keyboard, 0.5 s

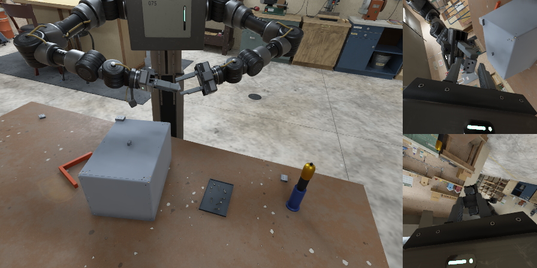R -76 355 763, 98 21 3, -15 60 79, 30. L -55 350 771, -92 20 -34, 36 78 -52, 39. Base. Camera 678, 3 58 81, 100 -5 0

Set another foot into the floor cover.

R> a21 f2 s13 k3 j4 x6 L> d59 r4 w23 i2 l6
